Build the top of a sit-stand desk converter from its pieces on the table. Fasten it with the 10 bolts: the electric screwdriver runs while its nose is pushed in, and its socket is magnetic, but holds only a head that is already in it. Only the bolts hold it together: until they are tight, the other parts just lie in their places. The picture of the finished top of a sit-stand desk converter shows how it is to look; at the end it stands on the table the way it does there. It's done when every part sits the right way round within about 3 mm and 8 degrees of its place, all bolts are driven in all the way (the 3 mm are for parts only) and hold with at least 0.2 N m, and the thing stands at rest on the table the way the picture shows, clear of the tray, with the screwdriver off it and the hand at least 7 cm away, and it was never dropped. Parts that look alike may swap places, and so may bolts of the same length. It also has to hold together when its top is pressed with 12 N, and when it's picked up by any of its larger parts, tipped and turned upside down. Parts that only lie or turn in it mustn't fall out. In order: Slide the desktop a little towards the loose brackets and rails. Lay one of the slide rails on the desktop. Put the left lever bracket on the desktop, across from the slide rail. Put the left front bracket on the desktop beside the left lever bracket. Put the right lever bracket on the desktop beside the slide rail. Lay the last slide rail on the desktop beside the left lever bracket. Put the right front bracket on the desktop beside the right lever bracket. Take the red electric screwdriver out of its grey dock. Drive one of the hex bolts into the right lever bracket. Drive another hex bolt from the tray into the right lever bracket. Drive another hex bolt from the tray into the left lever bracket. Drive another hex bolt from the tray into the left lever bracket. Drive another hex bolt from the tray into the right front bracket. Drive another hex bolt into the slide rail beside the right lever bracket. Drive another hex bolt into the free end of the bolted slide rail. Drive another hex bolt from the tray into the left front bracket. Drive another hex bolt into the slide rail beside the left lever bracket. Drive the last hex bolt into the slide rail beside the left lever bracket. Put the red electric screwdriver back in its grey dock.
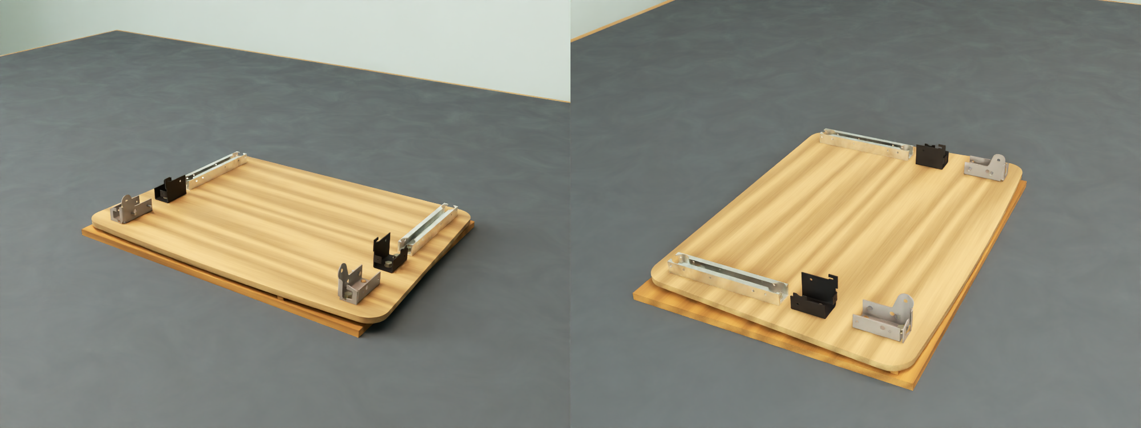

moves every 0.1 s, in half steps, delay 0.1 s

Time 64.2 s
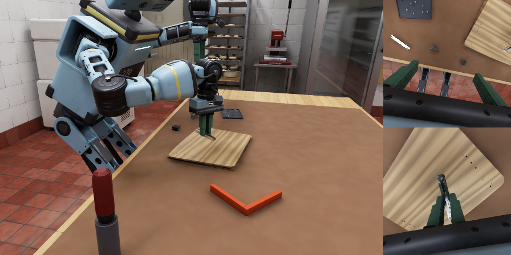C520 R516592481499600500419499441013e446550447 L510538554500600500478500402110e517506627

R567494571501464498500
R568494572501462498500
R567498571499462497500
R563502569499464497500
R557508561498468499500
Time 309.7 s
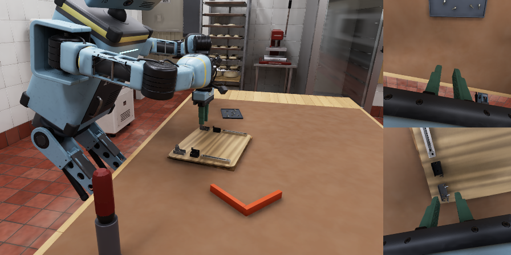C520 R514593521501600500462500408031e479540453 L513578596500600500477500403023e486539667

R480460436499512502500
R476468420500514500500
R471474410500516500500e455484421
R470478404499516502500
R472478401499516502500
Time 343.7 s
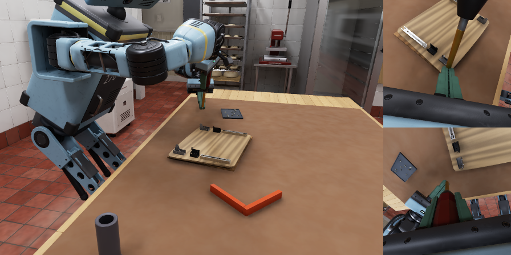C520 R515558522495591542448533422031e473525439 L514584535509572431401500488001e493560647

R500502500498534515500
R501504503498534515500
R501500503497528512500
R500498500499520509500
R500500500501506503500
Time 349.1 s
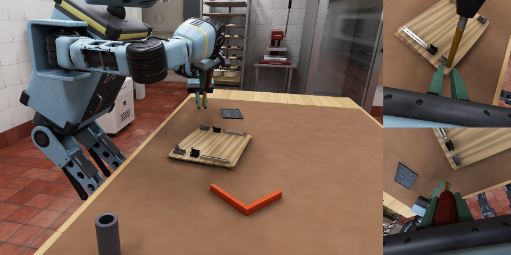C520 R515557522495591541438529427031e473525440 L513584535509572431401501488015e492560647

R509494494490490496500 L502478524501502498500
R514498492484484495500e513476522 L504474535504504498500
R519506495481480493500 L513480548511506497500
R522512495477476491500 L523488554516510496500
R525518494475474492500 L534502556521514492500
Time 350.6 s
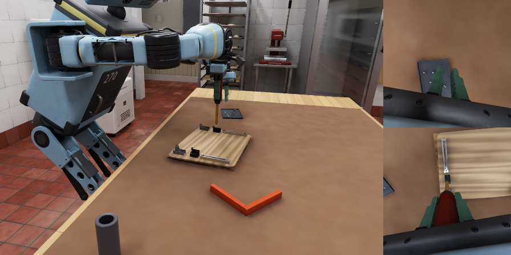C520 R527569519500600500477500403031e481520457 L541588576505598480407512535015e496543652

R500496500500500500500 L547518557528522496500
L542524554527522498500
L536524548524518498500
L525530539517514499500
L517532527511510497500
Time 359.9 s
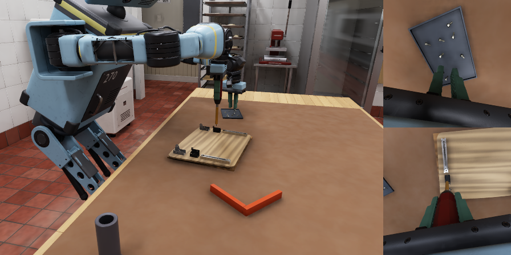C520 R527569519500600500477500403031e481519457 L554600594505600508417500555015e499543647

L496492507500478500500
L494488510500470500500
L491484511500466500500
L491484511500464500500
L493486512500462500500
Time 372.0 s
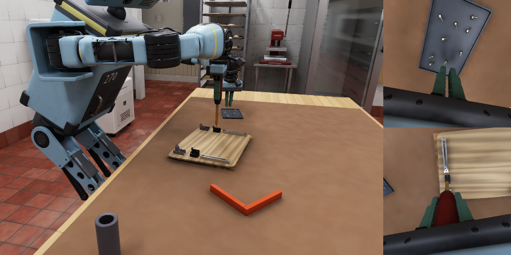C520 R527570519500600500477500403031e481519457 L549600600500600509400500492007e496544652

R499520497 L503508502500516500500
R499520497 L506510501500520500500
R500516500 L506510501500524500500
R500510500 L504510500500524500500
R500506500 L503512502500522500500
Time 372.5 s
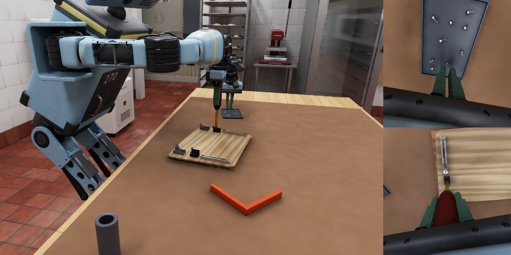C520 R527575518500600500477500403031e481522456 L551603601501600509401500512007e496545652

L503514502500518500500
R500500500 L503514502500512500500
L502512501500508500500
L502510501
L502506501
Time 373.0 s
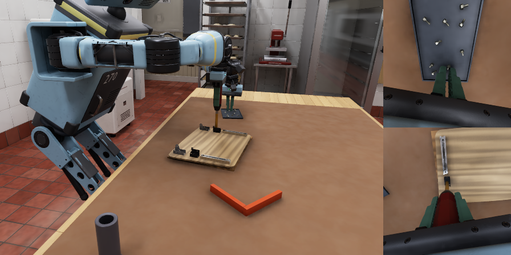C520 R527575518500600500477500403031e481523456 L551606601502600509403500523007e496546651

L500504500
hold
L499506502
L499506502500500500493
hold
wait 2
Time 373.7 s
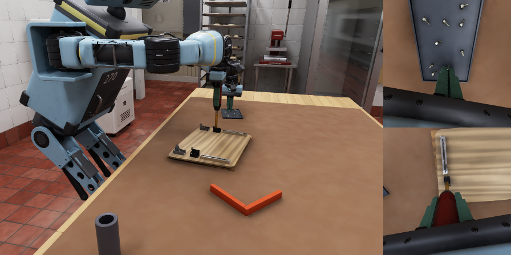C520 R527575518500600500477500403031e481523456 L551606601502600508403500523001e496546652

hold
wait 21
R502500501
R501500503
R501502503
hold
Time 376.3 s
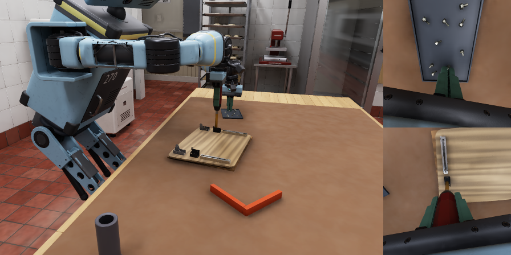C520 R527576519500600500477500403031e481523456 L551606601502600508403500523001e496546652

R502502501
hold
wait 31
L500502500
R500504500 L500498500
R500506500 L500486500
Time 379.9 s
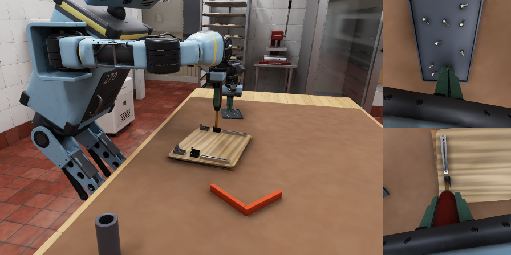C520 R527576519500600499477499403031e481523457 L551606601502600509403500523001e496546652

R500508500 L498468496500498500500
R500510500 L490458489497496498500
R500510500 L483456478493492496500
R500510500 L472462462489486495500e495486511
L461472445483482494500
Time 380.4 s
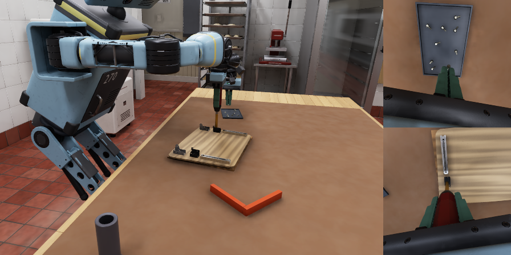C520 R527577519500600499477499403031e481523457 L548597598504600505402503518001e496544653

L451484435479478492500
L445492429476474490500
L444492426476474490500
L444492426476474490500
L444490426475474492500
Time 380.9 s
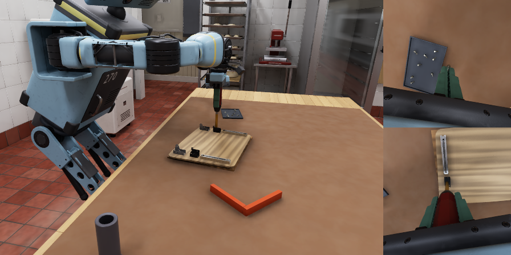C520 R527577519500600499477499403031e481523457 L533592577516598485402515491001e493546656

L443490425474474493500
L443490425474476493500e501520487
L443492425473476495500
L443492425472476497500
L440492426469478497500
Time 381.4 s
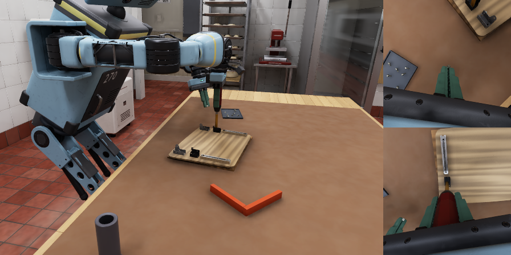C520 R527577519500600499477499403031e481523457 L518590559527591468407515467001e493551653

L441490424469478497500
L440492421471478498500
L448494421472480499500e506552436
L458496423475482499500
L475500422481486500500
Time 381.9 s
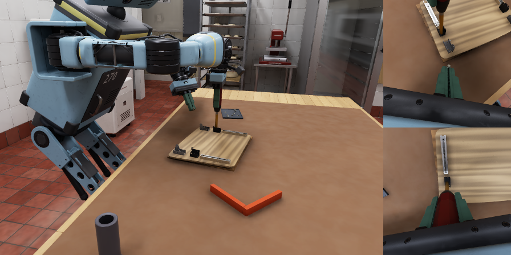C520 R527577519500600499477500403031e481523457 L503588537537579450416505446001e494565640

L492506420488490500500
L506516422494494499500
R502504501 L518526429e505514438
R500502500 L523534439
R500500500 L520540451
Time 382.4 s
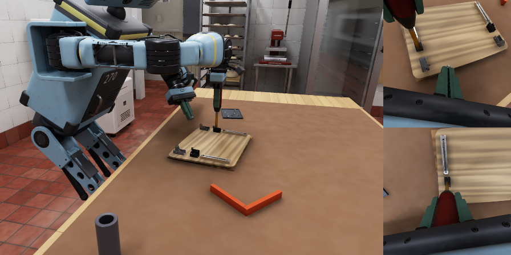C520 R527577519500600499477499403031e481523457 L504593515541574447420501440001e495574617

R500500500 L516540465
R500500500 L514536478
L511528486
L508518491
L506510494
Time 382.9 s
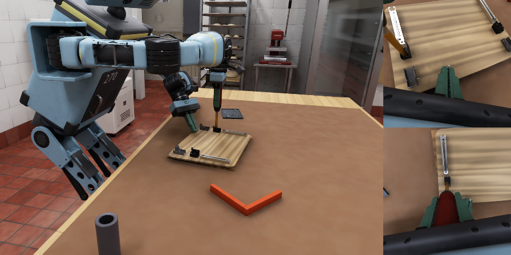C520 R527576519500600499477500403031e481523457 L507601509541574447420501440001e494577613

L504506498
hold
hold
hold
hold
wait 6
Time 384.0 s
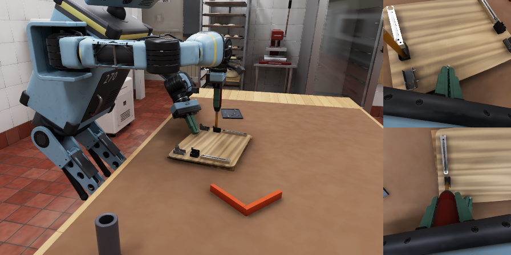C520 R527576519500600500477500403031e481523457 L507602508541574447420501440001e493577613

hold
R502496501
R502492501
R502480501
R502466501
R500454500503498499500e498472499
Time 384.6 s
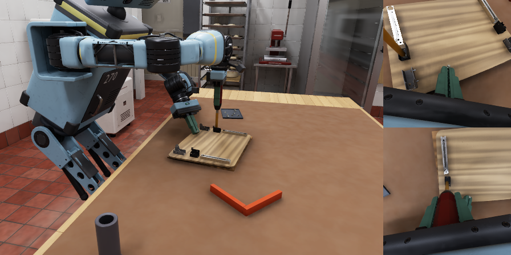C520 R527574519500600500477500403031e481523457 L507602508540574447420501440001e493577612

R498446499504494500500 L499498502
R492444498508490498500 L496490507
R487454499513484498500 L492480514
R482460498518478497500 L490464520500502500500
R478468498521474496500 L489458526498504499500
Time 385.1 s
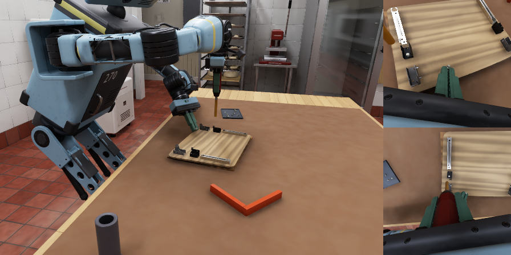C520 R525560519501600510490510401031e479517451 L506597511540574447420501441001e494576615

R478472498523474497500 L492458535497510501500e516476538
R477474500524472498500e482510461 L500462542499518502500
R477474500524472498500 L513472548500528500500
R478472501524472496500 L521480553498534499500
R480482502521474496500 L525486555496536500500
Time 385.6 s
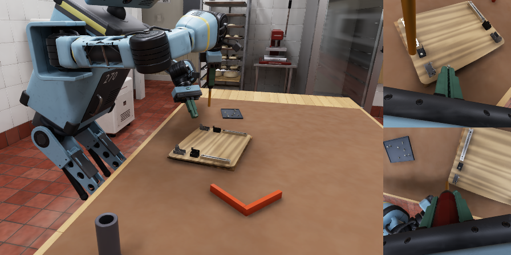C520 R519553518499595530513530405031e475519443 L507589522531574440411501455001e497569626

R482488503517480499500 L526486553496536500500
R487496506512486500500 L523488547498534499500
R492502505508490498500 L519488538498528499500
R496504502504496500500 L513490524498520499500
R497504501 L510490511498514499500
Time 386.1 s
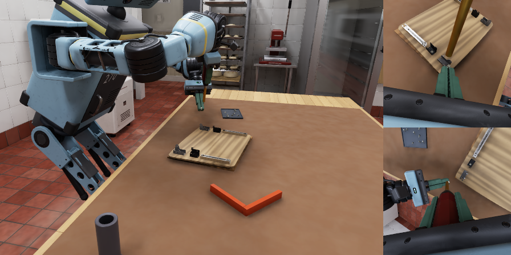C520 R515552519496591541528541413031e472524438 L513586534512572432401500483001e494557646

R499502502500500500500 L503494502500508500500
L499498497
hold
hold
hold
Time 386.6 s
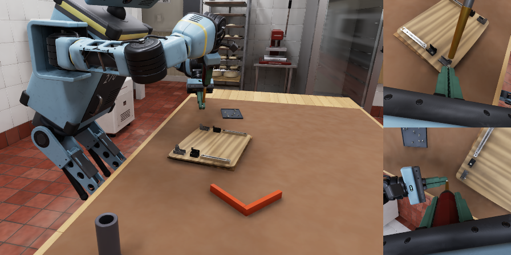C520 R515553520495591541528541413031e472525438 L513584534509572431401501488001e495556648

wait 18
R499502502
R498508503
R496514507
R498516508
R499514506
R500510504 L500498500
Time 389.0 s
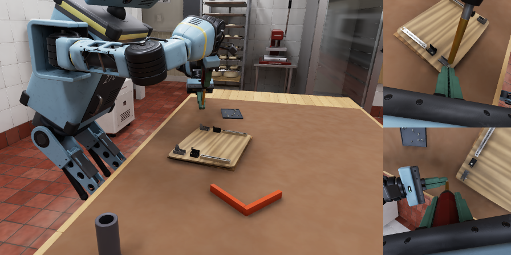C520 R515555521495591541528541413031e473526439 L513584534509572431401501488001e495556648

R500508504500502500500
R501506503501506503500
R499504502500514507500 L500498500
R499504502498524511500
R499502502497530512500
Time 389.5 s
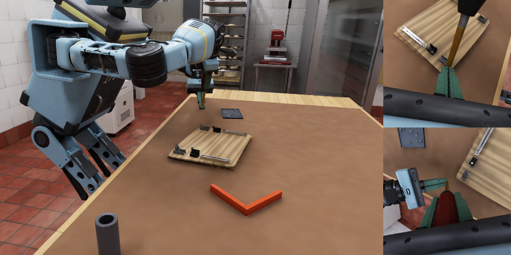C520 R515557522495591542519542411031e473527439 L513585535509572431401501488001e495556648

R499502502498532515500e500490500
R499502502498534515500
R499502502498534515500
R499504502498534515500
R499502502497534517500
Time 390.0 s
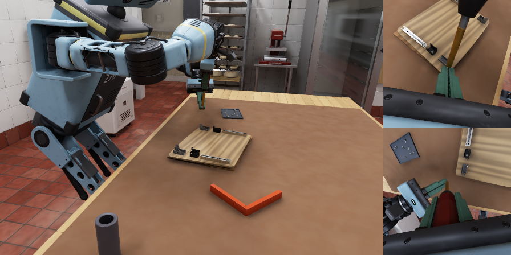C520 R515557522496591542489541409031e472526439 L513585535509572431401501488001e495555648

R499502502497534517500
R499502502498532515500
R500502500500532516500
R500502500500534516500e499490497
R500502500497534517500
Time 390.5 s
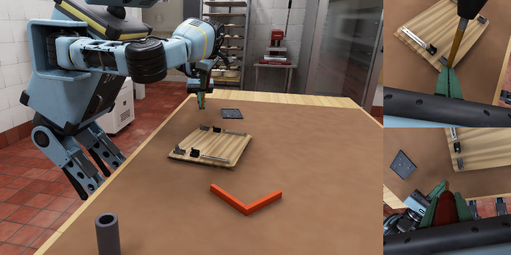C520 R515558522495591542455535418031e472525439 L513584535509572431401501488001e495555648

R499500502498534515500
R500498500498534515500
R500500500498530515500
R500500500498520511500
hold
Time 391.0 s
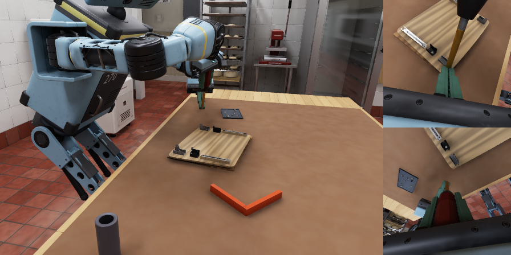C520 R515558522495591542426524438031e472523438 L513584535509572431401501488001e495556648

R500500500500490496500
R500500500502478489500
R500500500500478488500
R500500500500482493500
R500500500500490496500
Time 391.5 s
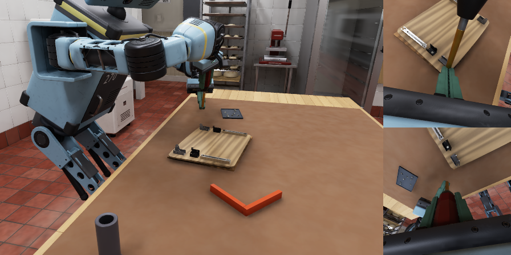C520 R515558522495591542433528431031e472524438 L513584535509572431401501488001e495556648

hold
hold
hold
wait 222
L500500500500500500514
hold
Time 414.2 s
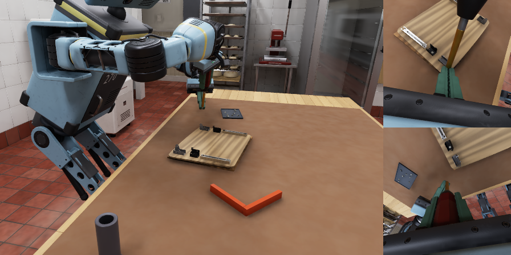C520 R515558522495591542437530428031e472524438 L513584535509572431401501488001e495556648

hold
hold
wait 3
R500496500
R501494498 L499498502
R503490495498498499500 L499492506
